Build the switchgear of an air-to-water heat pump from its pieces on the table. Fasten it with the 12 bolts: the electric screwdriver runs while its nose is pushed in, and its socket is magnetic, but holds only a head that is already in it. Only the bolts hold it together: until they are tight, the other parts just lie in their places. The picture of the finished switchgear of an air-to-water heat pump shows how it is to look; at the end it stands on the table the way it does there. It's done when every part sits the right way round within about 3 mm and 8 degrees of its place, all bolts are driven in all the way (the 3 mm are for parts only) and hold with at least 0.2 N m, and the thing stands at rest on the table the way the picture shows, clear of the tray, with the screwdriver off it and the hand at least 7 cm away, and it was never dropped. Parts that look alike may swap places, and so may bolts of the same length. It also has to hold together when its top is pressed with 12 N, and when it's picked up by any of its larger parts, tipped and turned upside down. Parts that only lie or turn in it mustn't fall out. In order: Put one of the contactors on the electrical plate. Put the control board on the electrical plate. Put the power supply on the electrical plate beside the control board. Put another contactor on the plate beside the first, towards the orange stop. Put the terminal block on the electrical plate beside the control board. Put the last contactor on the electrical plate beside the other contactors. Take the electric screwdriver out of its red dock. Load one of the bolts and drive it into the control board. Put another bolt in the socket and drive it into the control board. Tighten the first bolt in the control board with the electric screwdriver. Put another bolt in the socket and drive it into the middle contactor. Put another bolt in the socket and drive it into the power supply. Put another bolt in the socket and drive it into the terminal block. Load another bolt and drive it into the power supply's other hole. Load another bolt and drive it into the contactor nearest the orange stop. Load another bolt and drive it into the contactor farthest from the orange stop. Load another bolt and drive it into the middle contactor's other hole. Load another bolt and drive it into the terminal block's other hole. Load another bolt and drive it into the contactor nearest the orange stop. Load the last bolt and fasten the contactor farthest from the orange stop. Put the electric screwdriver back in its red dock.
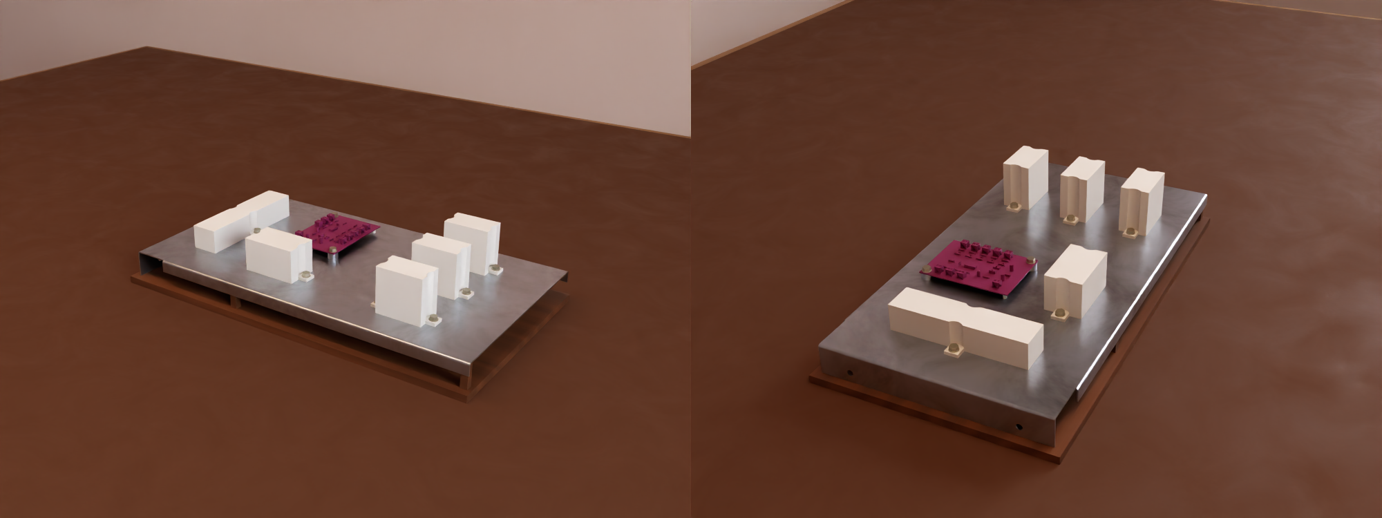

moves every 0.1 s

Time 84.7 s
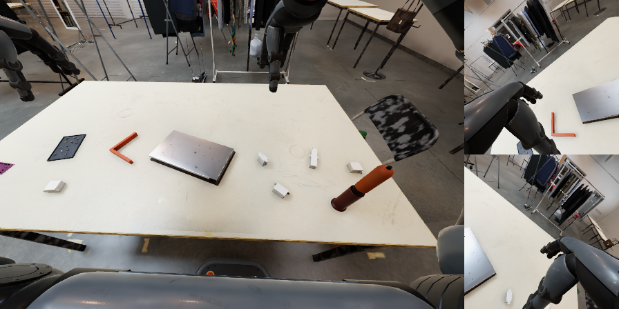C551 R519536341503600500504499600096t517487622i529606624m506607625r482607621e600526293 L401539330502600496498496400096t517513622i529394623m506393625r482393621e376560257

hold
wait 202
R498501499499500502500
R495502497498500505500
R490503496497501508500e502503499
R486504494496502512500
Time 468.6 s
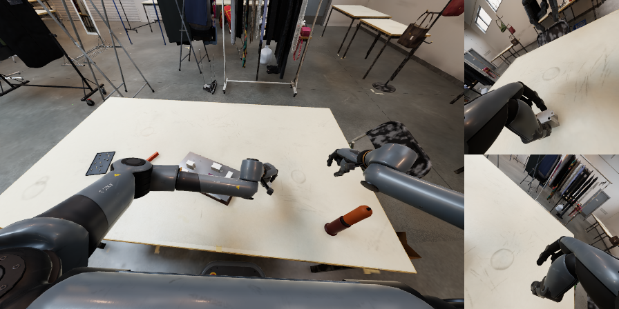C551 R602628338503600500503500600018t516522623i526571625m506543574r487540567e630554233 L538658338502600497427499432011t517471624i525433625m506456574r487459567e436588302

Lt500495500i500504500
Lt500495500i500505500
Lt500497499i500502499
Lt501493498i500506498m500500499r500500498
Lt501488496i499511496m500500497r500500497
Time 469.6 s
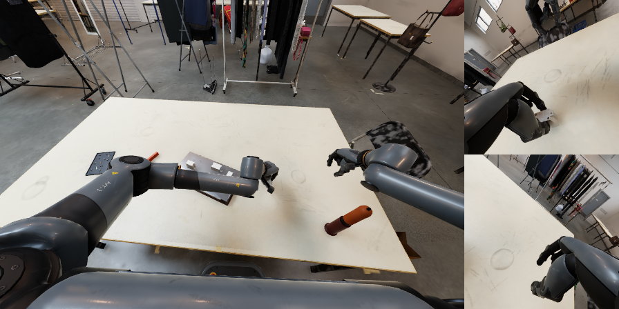C551 R602628338503600500503500600018t516522623i526571625m506543574r487540567e630554233 L538654338502600497427499432006t516468623i525436624m506456569r487459561e435586303

L500486501m500500497
L501489500m500500497r500499497
L501493500m500500497
hold
Lm500499498r500499499
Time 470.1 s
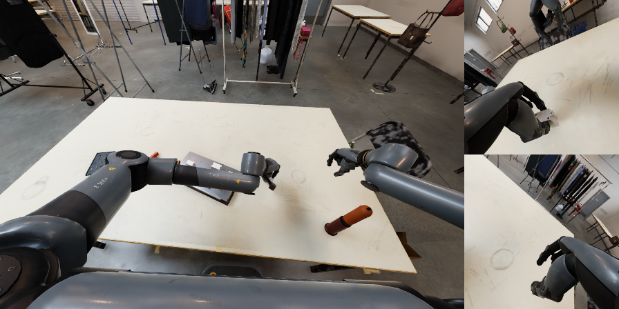C551 R602628338503600500503500600018t516522623i526571625m506543574r487540567e630553233 L538650338502600497427499432006t516468623i525436624m506456564r487458557e434583305

hold
Lt503488496r500499499
hold
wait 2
Lt504488497
hold
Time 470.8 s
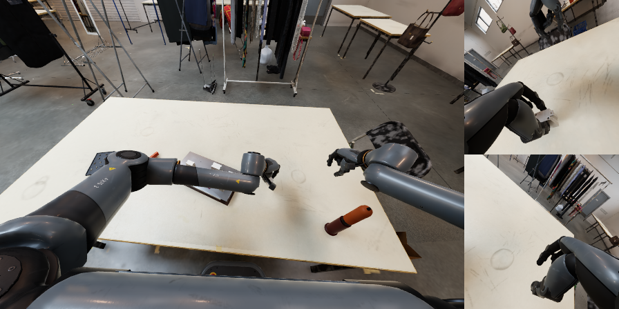C551 R602628338503600500503500600018t516522623i526571625m506543574r487540567e630553233 L538650338502600497427499432007t516468623i525436624m506455563r486457556e434583304

hold
hold
hold
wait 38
R498498500500500501500t500495500i500505500 L498499500500500499500
R493495501500500503500t501492500i501508500 L495496500500501495500
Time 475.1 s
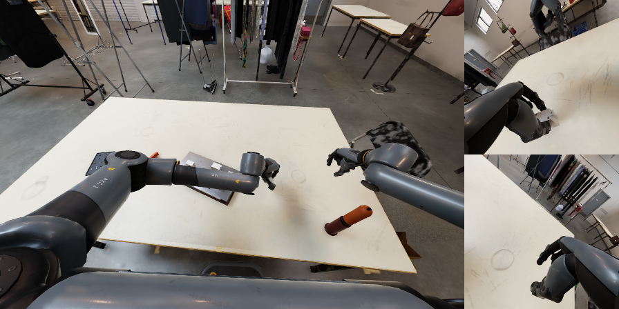C551 R601627338502600500503500600022t516520623i526574625m506543574r487540567e630553233 L538650338503600497427500432007t517469623i525436624m506455563r486457556e434583304

R486491502499499505500 L491491499499501489500
R478486504497498509500t500496500 L487487498499502483500
R470481505496498513500 L483484498499503477500
R463477505496498515500 L481480499499503473500
R459474505495497517500 L479478499500503470500
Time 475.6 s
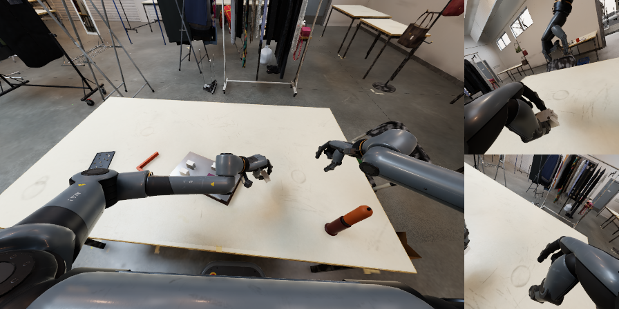C551 R586617340481598494499506600030t517515623i526579625m506543574r487540567e630551237 L532642337541591495429528435007t517469623i525436624m506455563r486457556e416589294

R459473503495496519500 L478477498501503469500
R459473502495497519500 L477477497502502470500
R458473504495497519500 L478475496503500470500
R458473505495497519500 L479474495505499470500
R459474504495497519500 L479473495507497470500
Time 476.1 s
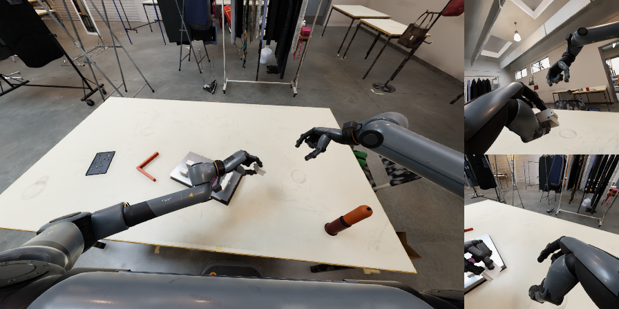C551 R563601342449584483490514599030t517514623i526579625m506543574r487540567e629557243 L522628336582557499454565440007t517468623i525436624m506455563r486457556e405602271

R460475504495497519500 L477473495508495471500
R460475505495496519500 L475472494510493472500
R459475504495496518500 L474469494513491473500
R457476502495497518500 L472465495516488476500
R457478501495498518500 L472464496516487480500
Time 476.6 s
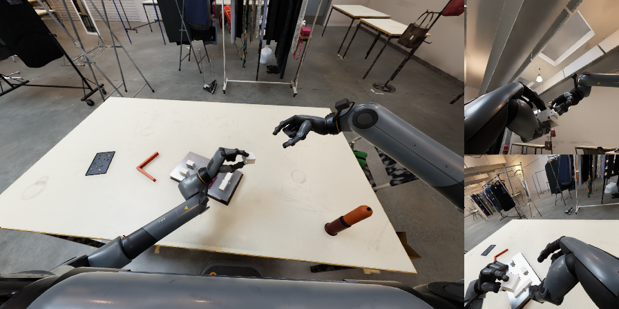C551 R541587344425560472478518596030t517514623i526579625m506543574r487540567e625569253 L510610334597512522499590455007t517468623i525436624m506455563r486457556e409614248

R458480501496498517500e489517518 L475467496515488484500t502487496
R460487499496498514500 L480473497513490488500
R465499495498499508500 L486482498510492491500
R472507491499499504500 L492490498506495495500
R480506492 L497495499
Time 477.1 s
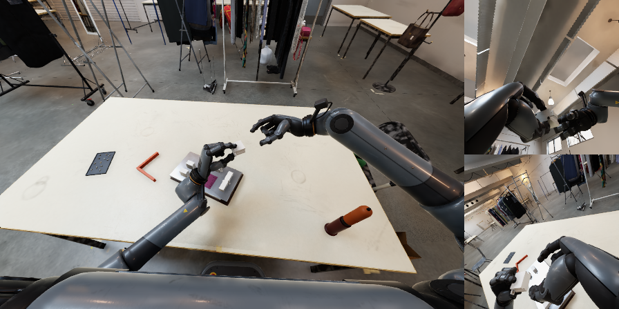C551 R523584341417545466472518594030t517514623i526579625m506543574r487540567e621577260 L502599334593491536519595474006t516468623i525436624m506455563r486457556e415617239

R488504495
R495502497 L501499500500500499500
Lt504488496
L500500500
hold
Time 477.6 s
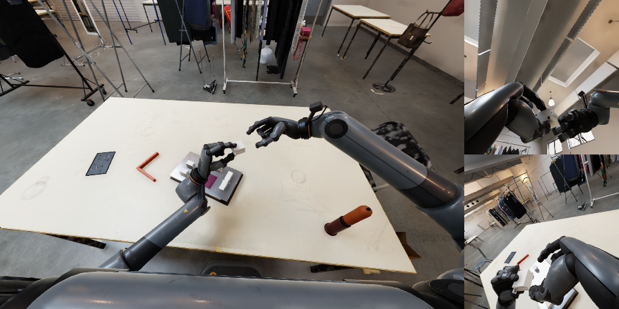C551 R521585340417545467472518594030t517514623i526579625m506543574r487540567e620578260 L502598334593490536520594474007t517468623i525436624m506455563r486457556e415617239

hold
L500500500
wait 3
Lt502488497
hold
hold
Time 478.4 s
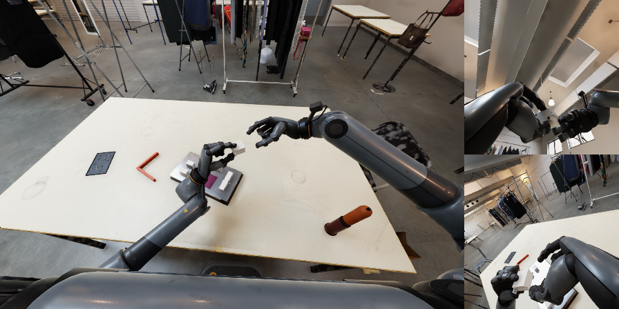C551 R521585340417545467472518594030t517514623i526579625m506543574r487540567e620578260 L502599334593490536520594474007t516469623i525436624m506455563r486457556e415617239

Lt503487497
hold
hold
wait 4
R499500500
R496501498500501500500
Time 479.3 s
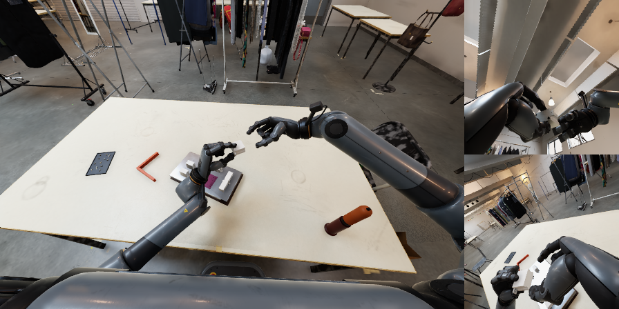C551 R521585341417545467472518594030t517514623i526579625m506543574r487540567e620578260 L502599334593490536520594474007t516468624i525436624m506455563r486457556e415617239

R492503496499501500500
R488506495498501501500
R486507495498502501500
R488507495
R490505495499501500500
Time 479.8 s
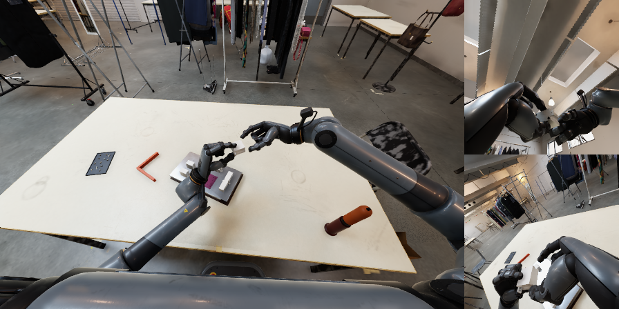C551 R515588338416543468474520594030t517514623i526579625m506543574r487540567e619579261 L502599334593490536520594474007t516468624i525436624m506455563r486457556e415617239

R490504495
R490504496
R491504497
R492503498
hold
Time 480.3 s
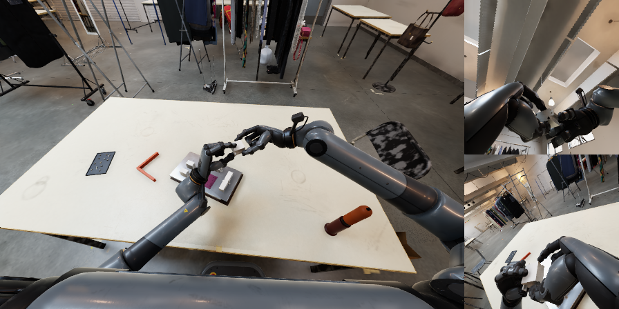C551 R510590336416543468475521594030t517514623i526579625m506543574r487540567e618581262 L502599334593490536520594474007t516468624i525436624m506455563r486457556e415617239

hold
R500500500
Rt500506500i499495500
Lt504487496
Rt500505500i499495500
Rt500504500i499495500
